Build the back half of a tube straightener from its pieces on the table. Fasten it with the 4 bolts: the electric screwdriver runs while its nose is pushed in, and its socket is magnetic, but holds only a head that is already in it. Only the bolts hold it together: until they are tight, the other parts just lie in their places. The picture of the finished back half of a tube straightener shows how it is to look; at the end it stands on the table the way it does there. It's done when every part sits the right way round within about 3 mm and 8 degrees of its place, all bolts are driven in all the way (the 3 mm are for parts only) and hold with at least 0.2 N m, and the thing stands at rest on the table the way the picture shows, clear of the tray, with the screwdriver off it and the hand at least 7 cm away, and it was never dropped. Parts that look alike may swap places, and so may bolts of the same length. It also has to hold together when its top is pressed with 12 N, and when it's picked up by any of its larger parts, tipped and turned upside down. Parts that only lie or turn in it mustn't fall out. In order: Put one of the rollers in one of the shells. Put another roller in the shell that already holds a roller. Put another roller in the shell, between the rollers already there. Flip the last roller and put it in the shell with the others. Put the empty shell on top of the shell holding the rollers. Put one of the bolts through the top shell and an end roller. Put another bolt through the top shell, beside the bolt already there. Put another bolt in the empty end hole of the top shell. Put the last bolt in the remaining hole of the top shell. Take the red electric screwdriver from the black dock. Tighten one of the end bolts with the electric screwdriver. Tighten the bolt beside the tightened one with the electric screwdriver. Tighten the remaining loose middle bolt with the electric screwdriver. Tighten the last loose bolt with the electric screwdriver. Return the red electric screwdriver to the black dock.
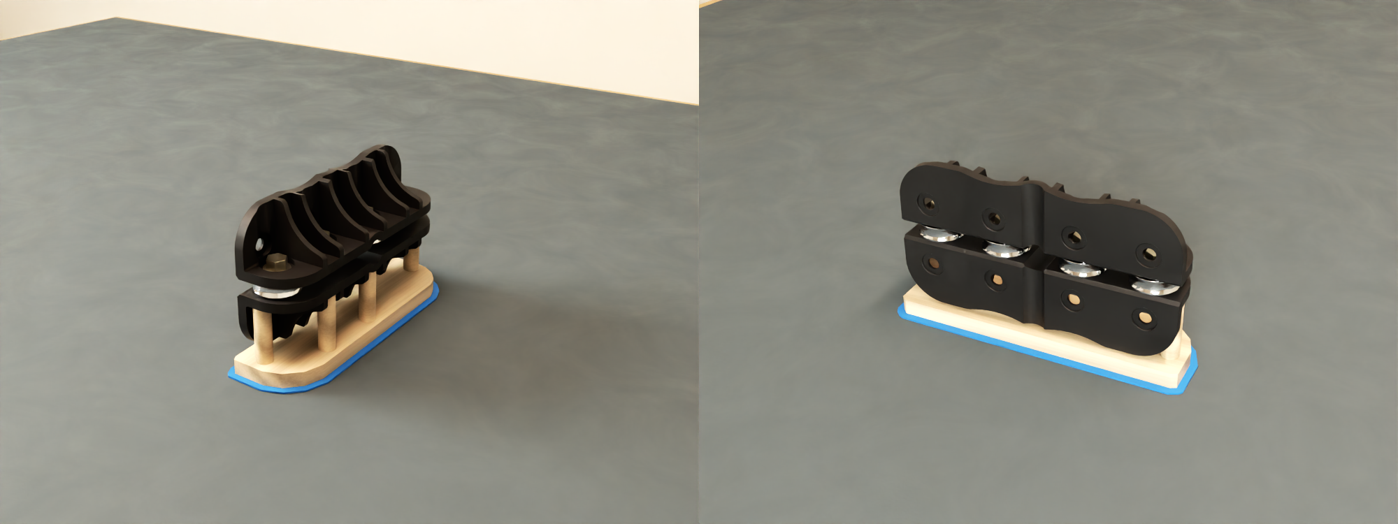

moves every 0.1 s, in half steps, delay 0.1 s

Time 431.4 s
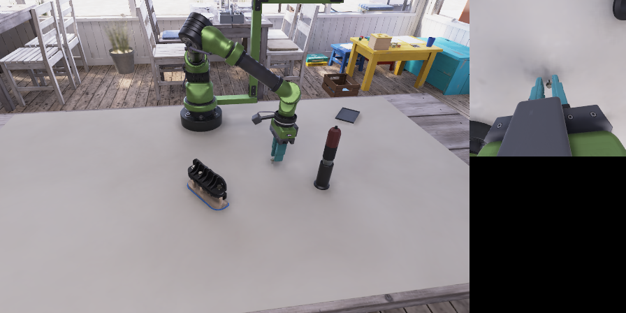C536 R540642448492600498522500402019e478545458

hold
R500500500
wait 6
R500500500500498500500
R500498500500496497500
R500498500502496496500
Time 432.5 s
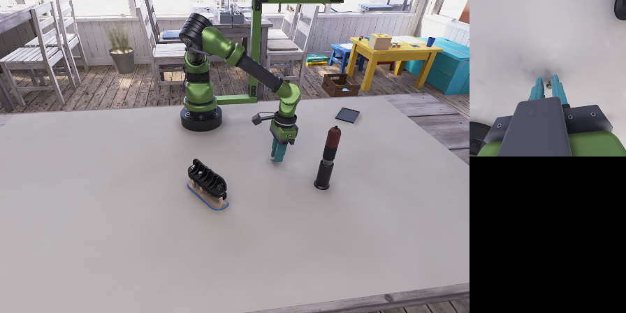C536 R540643448492600498523500403019e478545458

hold
hold
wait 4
R500500500500500500481
hold
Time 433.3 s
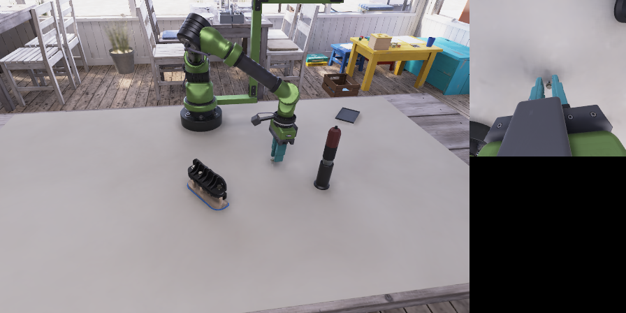C536 R540642448494600499524501403019e477545458

hold
hold
hold
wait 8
R497490500
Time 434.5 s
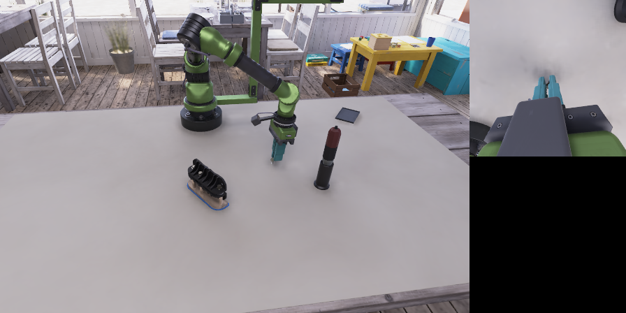C536 R540642448494600499524501403009e477545458

R495478496500504500500
R486462490500516503500e484484511
R475452481501530504500
R459442470502548506500
